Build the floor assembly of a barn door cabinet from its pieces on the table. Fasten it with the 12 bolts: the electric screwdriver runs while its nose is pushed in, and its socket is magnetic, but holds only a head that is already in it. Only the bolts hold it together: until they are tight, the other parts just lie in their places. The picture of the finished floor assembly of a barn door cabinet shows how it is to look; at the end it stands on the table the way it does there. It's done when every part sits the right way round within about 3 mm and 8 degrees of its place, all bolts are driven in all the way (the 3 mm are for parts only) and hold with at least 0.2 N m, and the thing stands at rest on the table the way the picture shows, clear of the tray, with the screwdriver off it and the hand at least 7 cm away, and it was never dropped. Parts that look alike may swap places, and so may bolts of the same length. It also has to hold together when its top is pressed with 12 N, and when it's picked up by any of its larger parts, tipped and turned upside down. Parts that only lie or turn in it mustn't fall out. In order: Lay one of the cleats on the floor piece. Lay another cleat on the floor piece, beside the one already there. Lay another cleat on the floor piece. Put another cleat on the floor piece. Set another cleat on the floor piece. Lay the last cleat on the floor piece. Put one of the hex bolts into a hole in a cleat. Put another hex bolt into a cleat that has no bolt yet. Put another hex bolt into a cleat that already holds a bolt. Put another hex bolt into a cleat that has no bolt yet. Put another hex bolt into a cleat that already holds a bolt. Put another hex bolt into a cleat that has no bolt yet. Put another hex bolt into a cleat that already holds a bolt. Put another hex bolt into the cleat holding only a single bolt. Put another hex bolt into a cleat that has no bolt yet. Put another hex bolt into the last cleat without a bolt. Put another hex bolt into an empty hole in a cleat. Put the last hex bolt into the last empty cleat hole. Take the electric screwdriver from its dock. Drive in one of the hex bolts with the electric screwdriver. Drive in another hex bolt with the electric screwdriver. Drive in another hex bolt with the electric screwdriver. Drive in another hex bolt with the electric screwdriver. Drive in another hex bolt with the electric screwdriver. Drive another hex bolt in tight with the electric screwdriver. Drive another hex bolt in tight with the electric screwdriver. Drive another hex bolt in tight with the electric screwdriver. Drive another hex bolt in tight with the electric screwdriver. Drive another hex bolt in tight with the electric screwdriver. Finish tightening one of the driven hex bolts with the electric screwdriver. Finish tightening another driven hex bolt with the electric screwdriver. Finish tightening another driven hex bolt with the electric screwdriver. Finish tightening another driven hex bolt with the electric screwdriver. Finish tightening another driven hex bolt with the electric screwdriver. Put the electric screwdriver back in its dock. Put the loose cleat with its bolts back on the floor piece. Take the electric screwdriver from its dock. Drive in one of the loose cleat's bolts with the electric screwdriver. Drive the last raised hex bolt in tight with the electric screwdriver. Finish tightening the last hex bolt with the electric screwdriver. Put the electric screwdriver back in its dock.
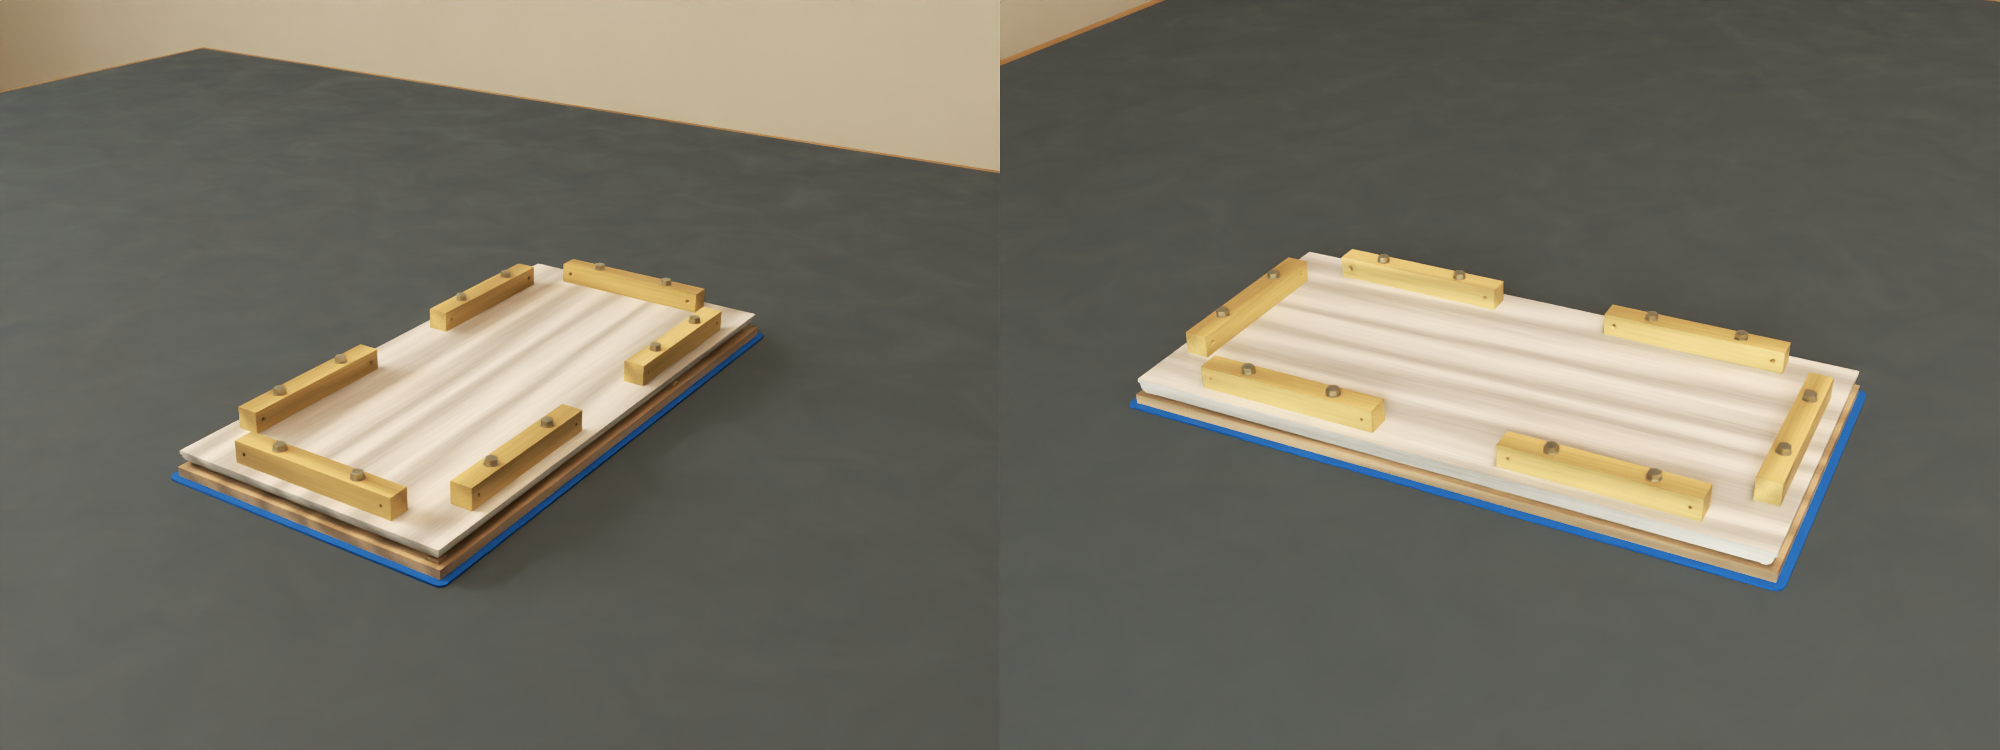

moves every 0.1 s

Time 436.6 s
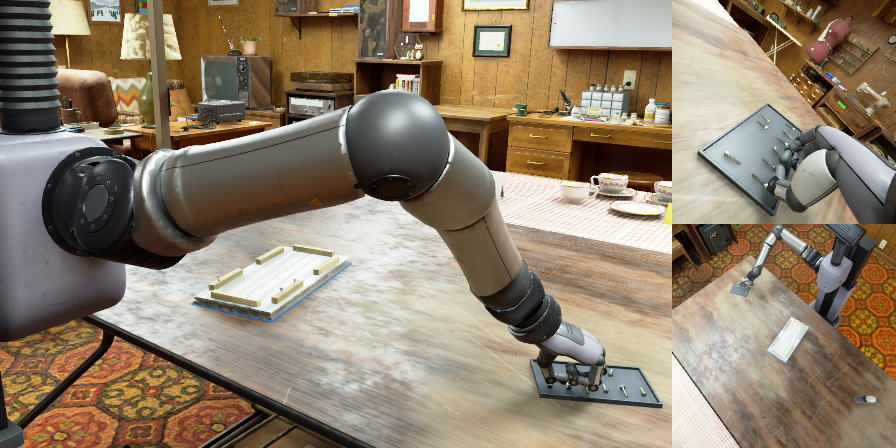C516 R576603438510597523598494484000t514530590i515548592m505536563r492534555e511516384

R500508509
R500506505
R499504503
R499503501
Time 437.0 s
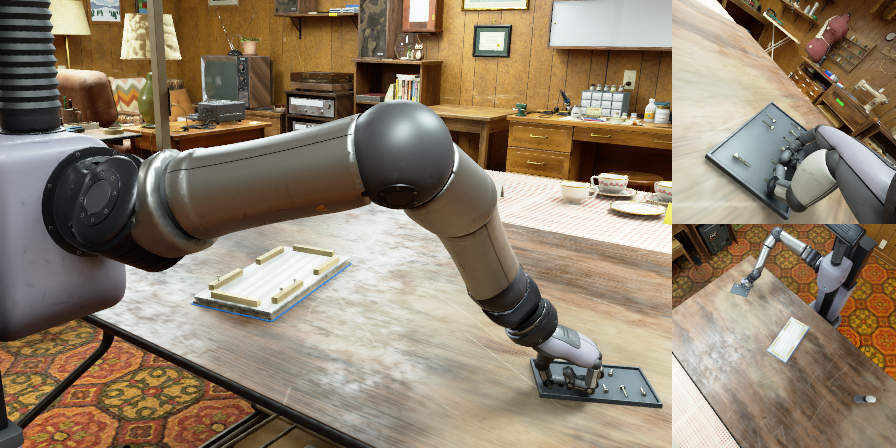C516 R576605440510597522598494482000t515531590i515548592m505536563r492534555e512519386

R499503501
hold
Rt500499501
hold
Rt499502501i500497500
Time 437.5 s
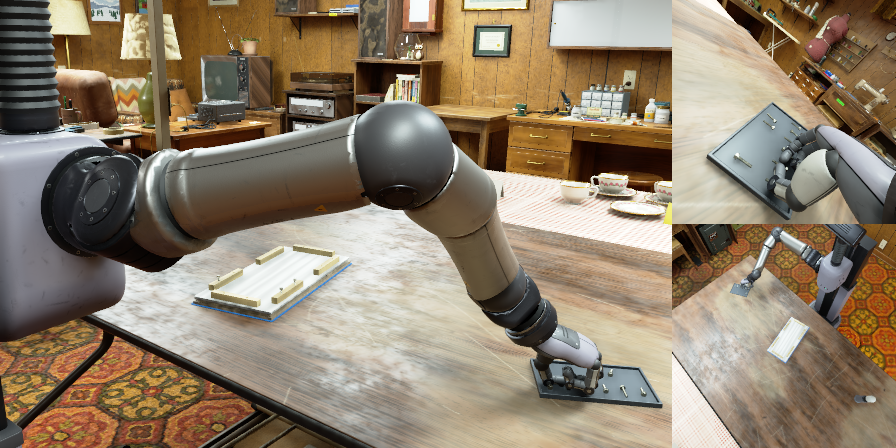C516 R576605440510597523598494482000t515531590i515548592m505536563r492534555e512519386

Rt499504501i500495500
hold
Rt499503501i500496500
Rt500500499i501499499m500500499
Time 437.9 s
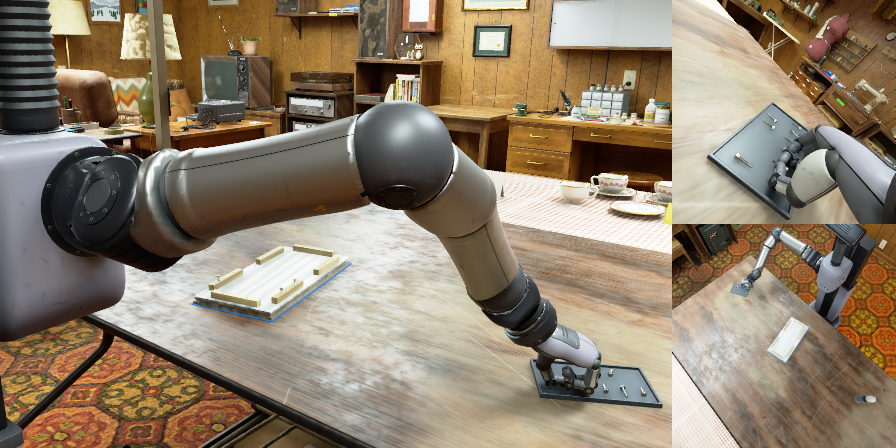C516 R576605440510597523598494482000t515534591i516545592m505536563r492534555e512519386

Ri500499499m500500498r500500499
Rr500500498
Rm500500498
Rm500500498r500500498
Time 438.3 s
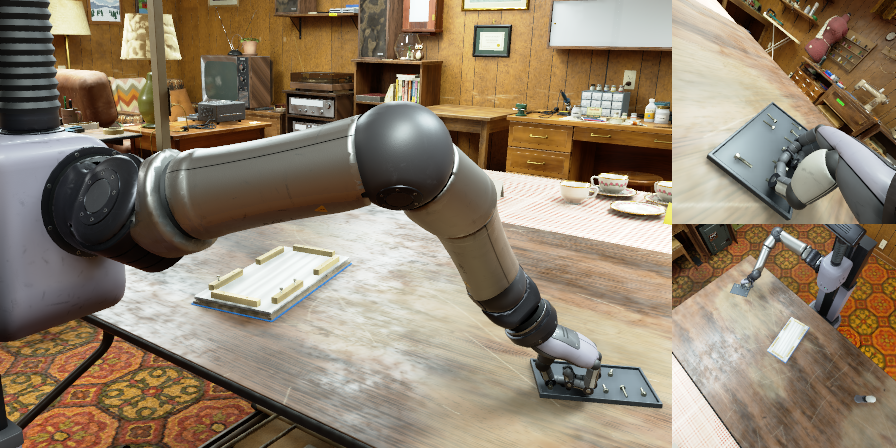C516 R576605440510597523598494482000t515534590i516545591m506536561r492534554e512519386

hold
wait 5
R499499500
R499497500499499500500
R499494501498496500500
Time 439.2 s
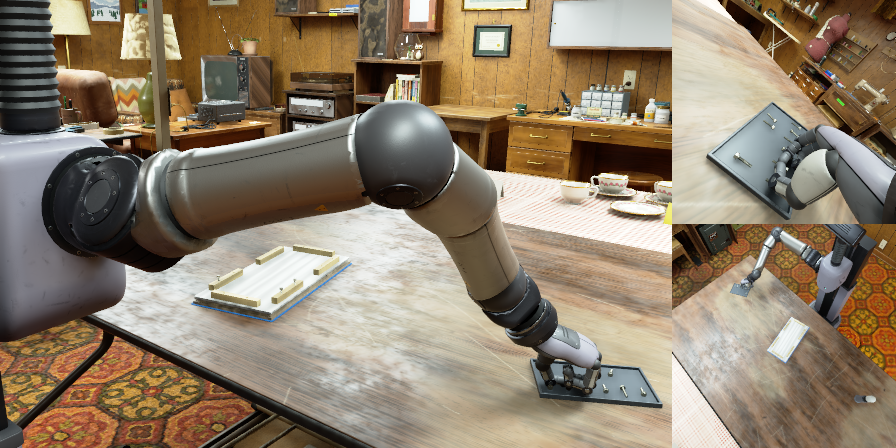C516 R576605440510597522598494482000t515533590i516545591m506536559r492534552e512519386

R498491503497491500500
R497489505495486500500
R496489507493482501500
R494490511491479501500
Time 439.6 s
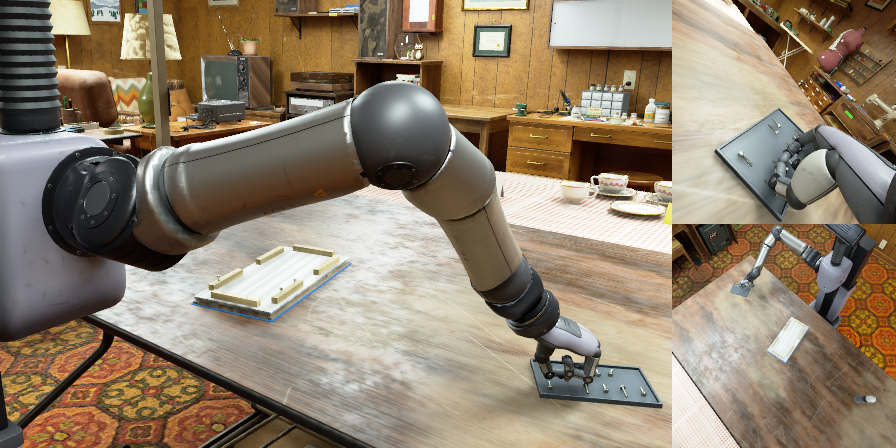C516 R575603441507598519600494494000t515533590i516545591m506536559r492534552e511515387

R492490515491478500500
R489491520491477500500
R487491523491477499500
R483491526491476499500
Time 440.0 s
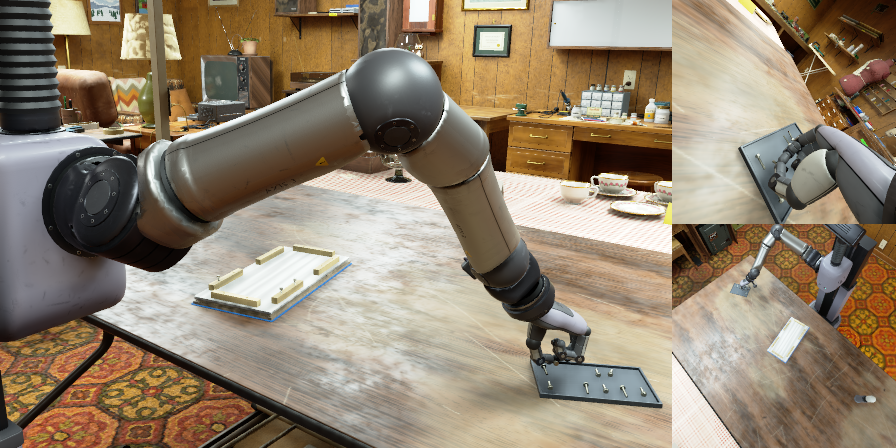C516 R573600446504599511598494519000t515533590i516545591m506536559r492534552e511508394

R480491529491476498500e496483524
R477490533491476498500
R475491535491477497500
R473492538491477496500t500501500e494486527
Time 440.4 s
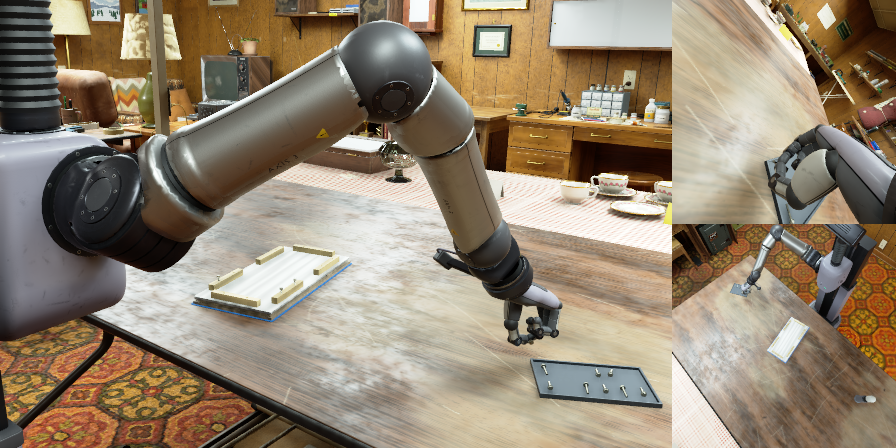C516 R565597457505600500588496546000t515533590i516545591m506536559r492534552e509503402

R471492540491477496500
R470492542492477495500
R468492544492477495500
R467493547493476495500e492491530
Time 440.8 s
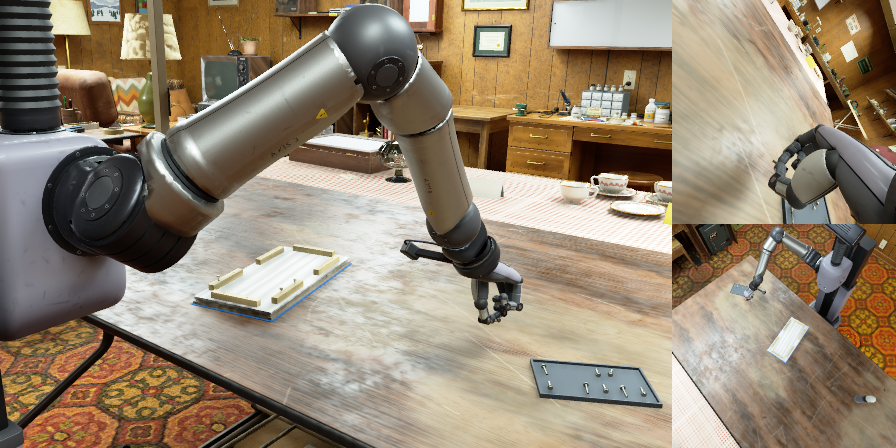C516 R557595469511599493574497567000t515534590i516545592m506536559r492534552e507499412

R467493549493476494500
R466494549494476494500
R464495549494477493500
R463495550494477493500
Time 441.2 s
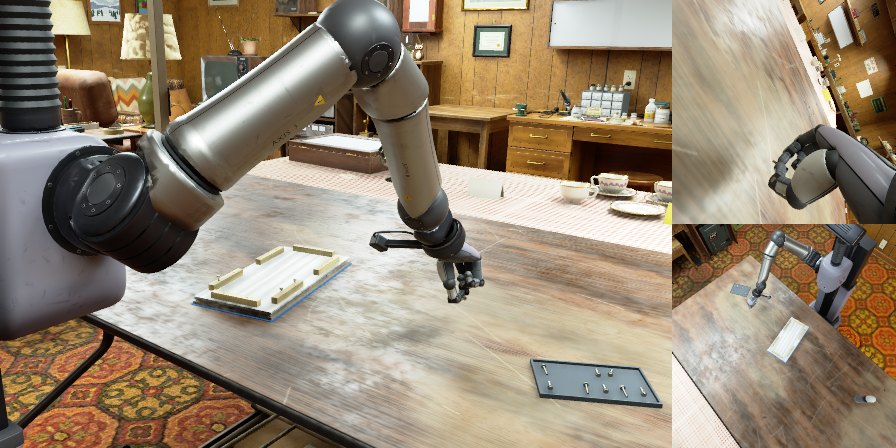C516 R547593485520598490554498584000t515534590i516545592m506536559r492534552e504496422

R462496551495477492500
R462495551495477492500
R462496550496477491500e486501531
R463496550497477491500
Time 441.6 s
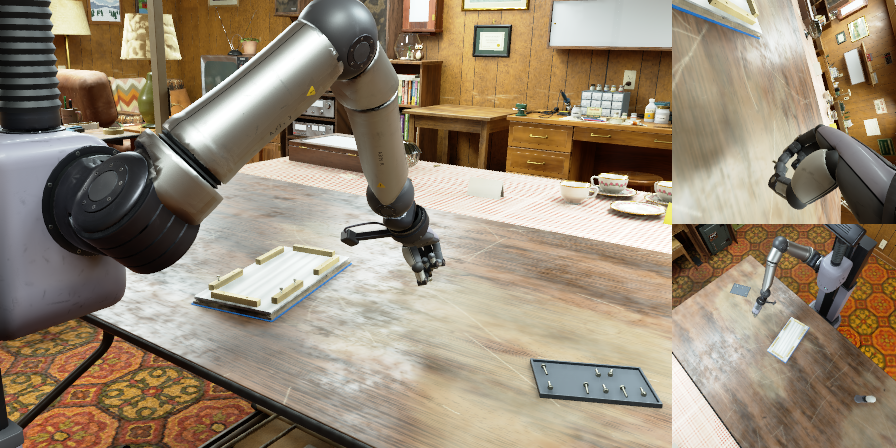C516 R537592498529595490535499594000t515534590i516545592m506536559r492534552e499495434

R462497549497476491500t500501499
R461497549498476491500
R460497549498476491500
R462497549499477491500e486507527
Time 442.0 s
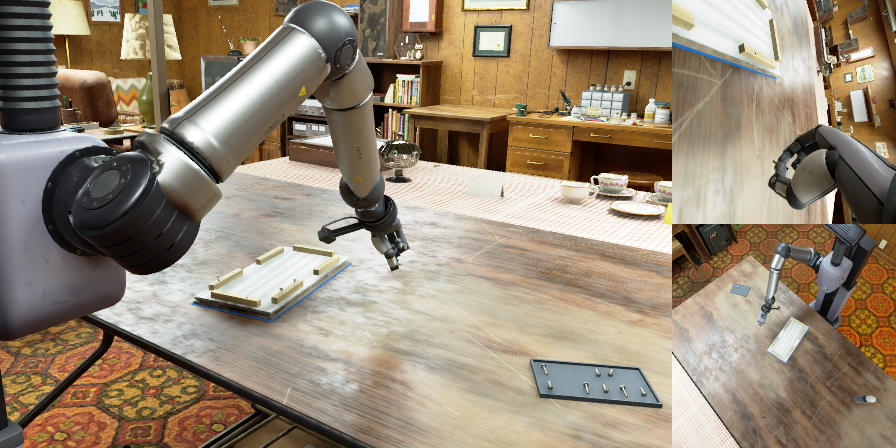C516 R525591516541591497507500600000t515534590i516545592m506536559r492534552e494496443

R464497547500477491500
R466498544500477491500
R468498542501477490500
R469499540502477490500
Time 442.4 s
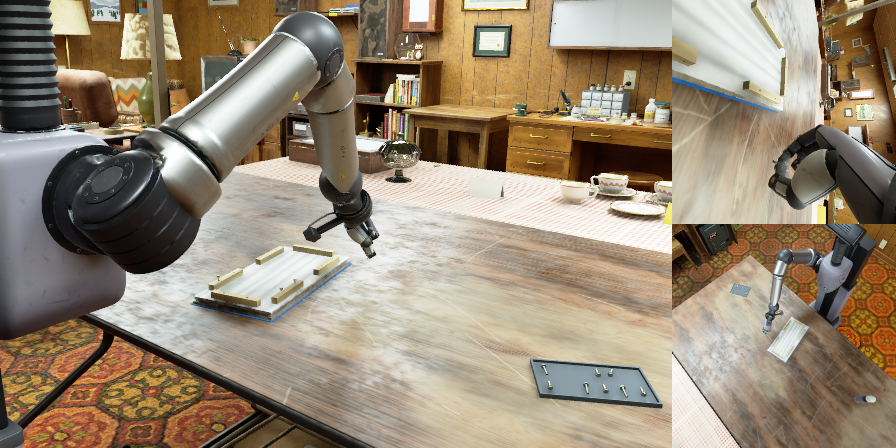C516 R516591529549587507485501599000t515534590i516545592m506536559r492534552e490499451

R470500537502477490500
R472500534503476491500
R474500530503476491500
R476501527504476491500
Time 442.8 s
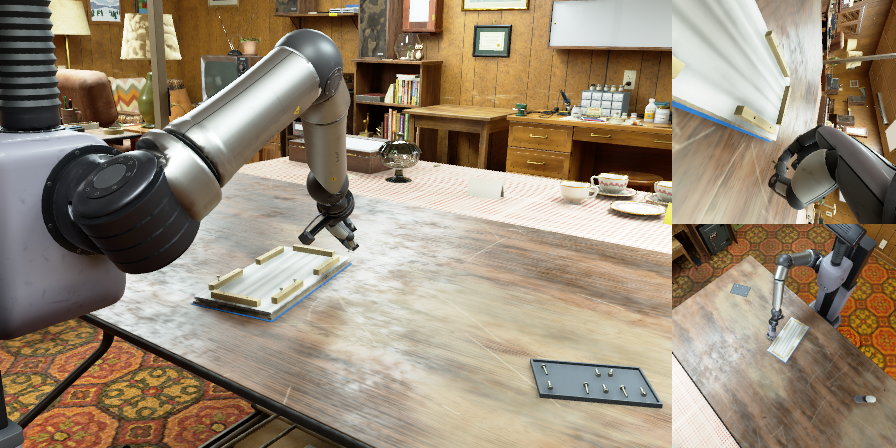C516 R507591542554581524458502591000t515534590i516545592m506536559r492534552e490504455

R479501524505477491500
R482502521505477492500
R485502517506477492500
R488502513506478493500
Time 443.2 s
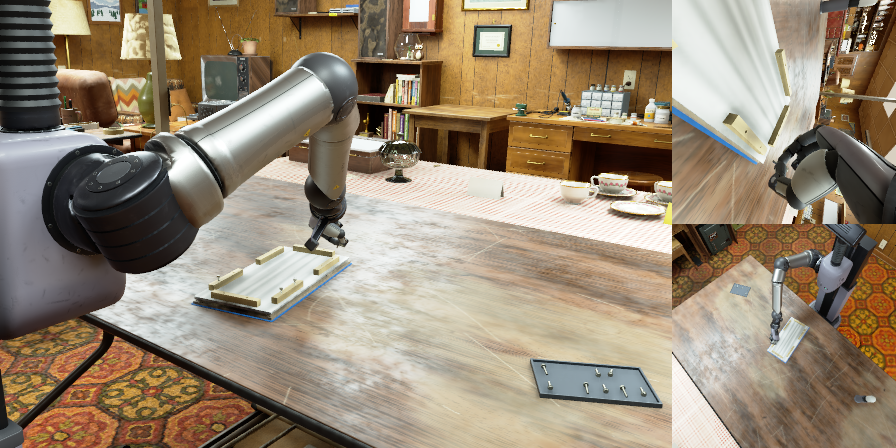C516 R502591549553574541437502577000t515534590i516545592m506536559r492534552e494511455

R490503508506479493500
R494502506505483495500
R495502503504487496500
R497501502
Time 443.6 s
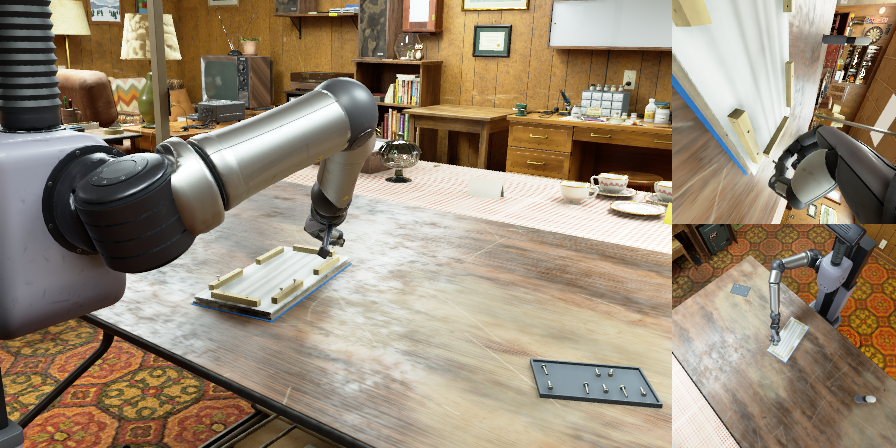C516 R499592552548569554424502565000t515534590i516545592m506536559r492534552e501518453

hold
hold
hold
R499499500
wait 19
R499500499502500499500
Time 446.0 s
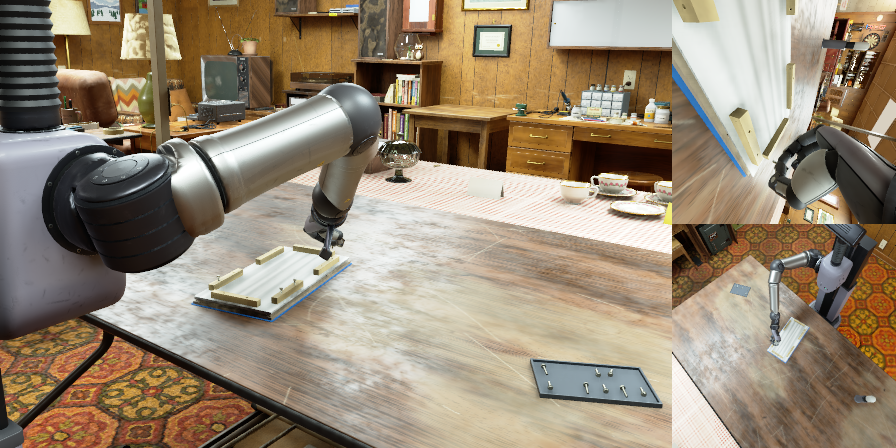C516 R499592552548568556423502563000t515534590i516545592m506536559r492534552e502519452

R498503499507500496500
R497506497512501493500e519530485
R498508496517501490500
R498508496519502489500
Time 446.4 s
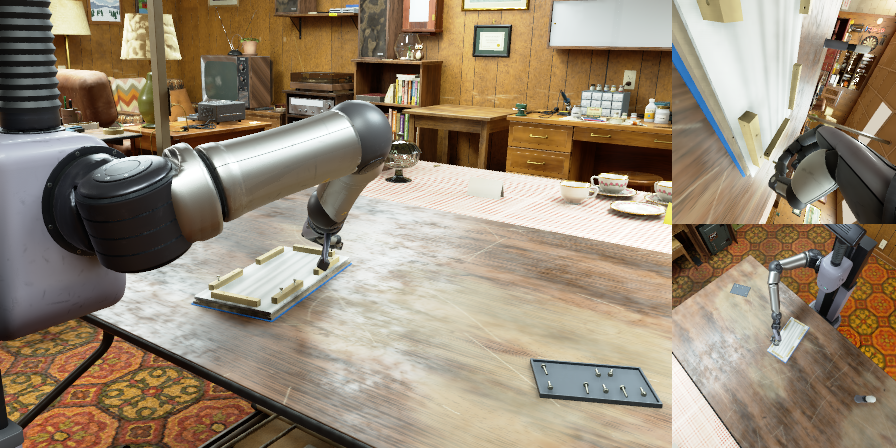C516 R499594552551560562423501564000t515534590i516545592m506536559r492534552e506526449

R499507497519502488500
R499505498517501488500
R499503498512501492500
hold
